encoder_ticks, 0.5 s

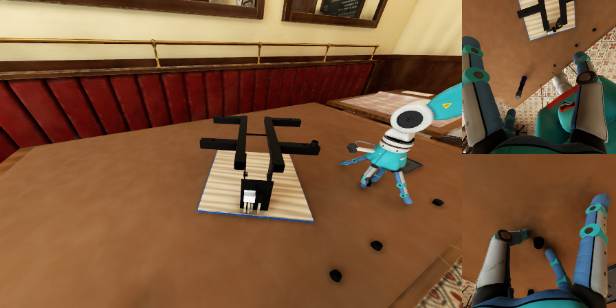R joints 33 87 -79 88 -88 41 -82, 304 -584 774, 0 0 -100, 0 -100 0, 37, tips 0 -25 124, 92 0 112, 0 25 124, -92 0 112. L joints 114 18 -60 78 -69 105 0, 349 -63 1249, 0 0 -100, 0 -100 0, 126, tips 0 73 123, 96 0 108, 0 -73 123, -96 0 108. Torso joints 508. Base. Head -24 34. Camera 157 -36 1121, 76 -34 -56, -41 -91 0
2420,3032,1144,3049,1044,2514,1117,37,0,-25,124,92,0,112,0,25,124,-92,0,112,3346,2252,1364,2939,1259,3242,2048,126,0,73,123,96,0,108,0,-73,123,-96,0,108,508,0,0,2048,1774,2435

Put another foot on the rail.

2420,3031,1144,3049,1042,2513,1120,24,0,-18,124,96,0,108,0,19,124,-96,0,108,3346,2252,1364,2938,1259,3242,2048,126,0,73,123,96,0,109,0,-73,123,-96,0,109,509,0,0,2048,1774,2435
